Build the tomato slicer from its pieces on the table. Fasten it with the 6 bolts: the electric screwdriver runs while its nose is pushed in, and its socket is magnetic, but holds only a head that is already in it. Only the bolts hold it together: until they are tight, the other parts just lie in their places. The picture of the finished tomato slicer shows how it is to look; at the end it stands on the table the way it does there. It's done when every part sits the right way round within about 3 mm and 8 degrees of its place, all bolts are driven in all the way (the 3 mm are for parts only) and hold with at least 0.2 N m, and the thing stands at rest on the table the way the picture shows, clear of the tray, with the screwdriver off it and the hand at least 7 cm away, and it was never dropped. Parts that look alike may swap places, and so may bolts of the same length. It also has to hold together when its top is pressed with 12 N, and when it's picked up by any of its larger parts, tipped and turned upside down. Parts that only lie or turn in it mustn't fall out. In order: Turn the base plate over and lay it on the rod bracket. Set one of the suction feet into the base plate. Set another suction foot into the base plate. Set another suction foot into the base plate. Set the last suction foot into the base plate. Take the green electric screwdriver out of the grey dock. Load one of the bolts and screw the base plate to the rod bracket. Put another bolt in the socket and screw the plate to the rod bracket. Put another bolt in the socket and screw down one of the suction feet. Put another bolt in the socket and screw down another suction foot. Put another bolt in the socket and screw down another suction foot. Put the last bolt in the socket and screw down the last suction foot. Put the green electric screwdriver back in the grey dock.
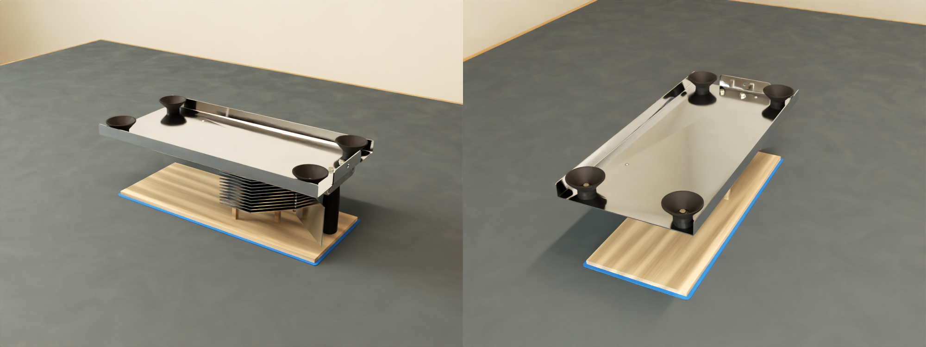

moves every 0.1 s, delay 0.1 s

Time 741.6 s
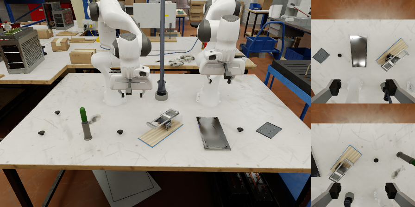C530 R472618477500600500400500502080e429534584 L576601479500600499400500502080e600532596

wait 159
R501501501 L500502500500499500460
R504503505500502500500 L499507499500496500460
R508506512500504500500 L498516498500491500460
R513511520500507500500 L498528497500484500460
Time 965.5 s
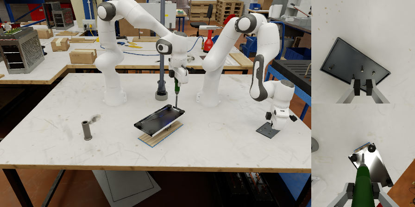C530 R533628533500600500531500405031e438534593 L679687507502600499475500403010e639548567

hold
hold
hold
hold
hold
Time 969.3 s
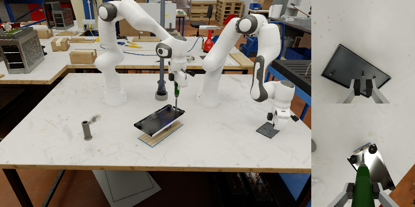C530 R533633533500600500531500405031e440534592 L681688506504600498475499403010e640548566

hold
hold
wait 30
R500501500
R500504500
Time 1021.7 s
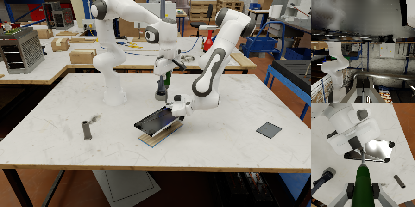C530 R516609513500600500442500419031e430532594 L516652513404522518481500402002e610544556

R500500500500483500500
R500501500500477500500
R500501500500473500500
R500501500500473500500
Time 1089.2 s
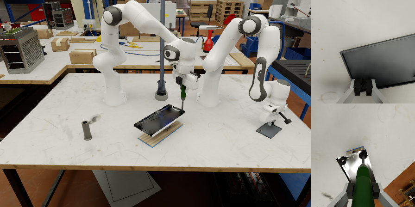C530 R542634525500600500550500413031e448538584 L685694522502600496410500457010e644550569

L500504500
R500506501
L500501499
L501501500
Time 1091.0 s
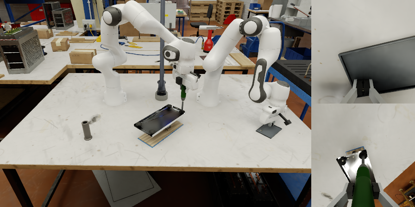C530 R542635525500600500550500413031e447538583 L685696522502600496410500457002e645551568

hold
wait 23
R500505501 L500498500
R500499501 L500493500
R500493502 L499486500
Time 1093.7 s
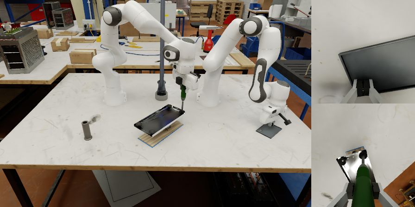C530 R542634525500600500550500413031e447538583 L685695522502600496410500457002e645551568

R500488502 L492479500500499502500
R499482500 L481475499501497505500
R491474495501498500500 L468476497502495508500
R482469491500496500500 L457480495504493511500
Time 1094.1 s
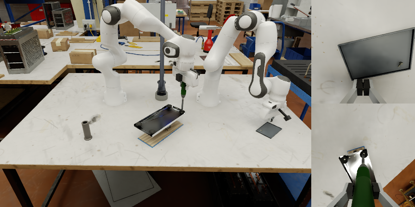C530 R541629525500600501550501413031e446537584 L680686522498600496411496454002e639545573

R473465487499494500500 L452483495504492513500
R467465484500493500500 L450484495504492513500
R465464483500492500500 L449484497505492513500
R466465483500492500500 L447484499506492513500
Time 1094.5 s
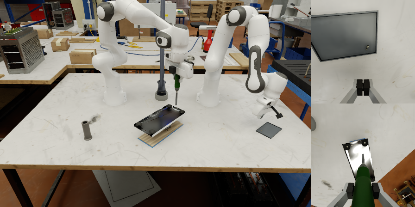C530 R529614520500600501558500419031e438534591 L659679520481598500419484443002e628539577

R469468485500493500500 L447484498506492513500
R474475488500494501500 L447485496506492514500
R484490493 L448486495506493514500
R494503497 L449487495506493513500
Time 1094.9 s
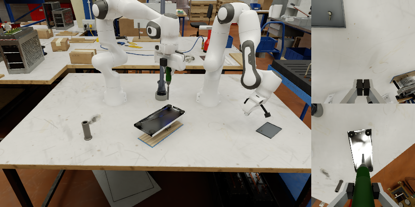C530 R517603514500600501566500425031e432532596 L637673519463593504431475432002e615535580

R499506499 L449487496507493513500
L449487496507493513500
L449487495508493513500
L449487495508493513500
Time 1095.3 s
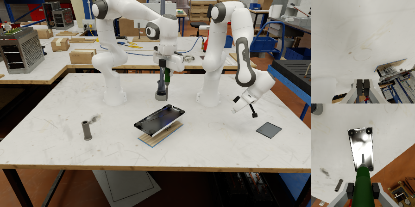C530 R516604514500600501566501425031e431532596 L615667517446584508443471423002e607534581

L448487495508494513500
L447488495508494513500
L447488495509494513500
R499500500 L447488495509494513500
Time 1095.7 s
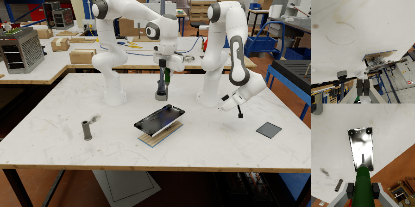C530 R516604514500600501566501425031e431532596 L593662515431572512456473414002e603533582

L446490495509495513500
R500499500 L446491496510495513500
L447492496510495513500
L448492495510495513500
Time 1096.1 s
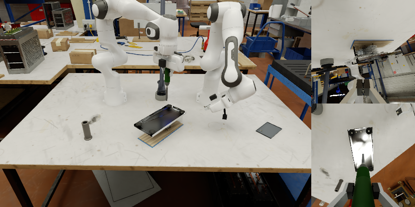C530 R516604514500600500566500425031e431532596 L570658514419556515468479408002e603534579

L448492496510495512500
L448492497510496512500e511507481
L448492497511496512500
L448493496511497512500
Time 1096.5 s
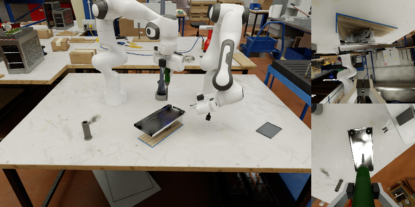C530 R516604514500600500566500425031e431532596 L548655512410539517476489403002e605536572

L448495497510497511500
L450498499508498509500
L454499503505499506500
L461500505502499503500
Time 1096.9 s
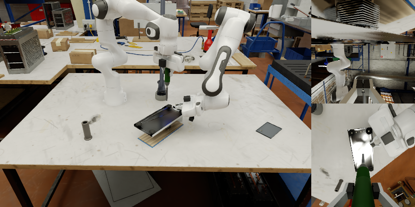C530 R516604514500600500566500425031e431532596 L527653512405524519480499402002e610542561

L471500505e498505491
L482500503
L492500501
hold
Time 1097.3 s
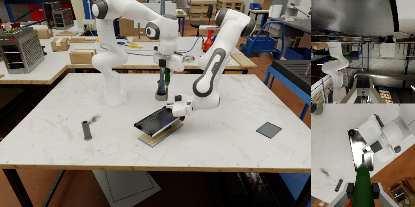C530 R516604514500600501566500425031e431532596 L516653514404522519481500402002e609544556

hold
L500500500
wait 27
R500500500
R500505501
R500509501
R500510501
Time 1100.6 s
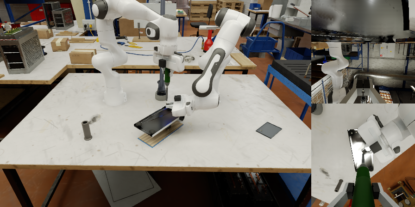C530 R516605514500600501566500425031e431532596 L516653514404522519481500402002e609544556

R500507500500499499500
R500505500
R500503499500501500500
R500501499500506500500
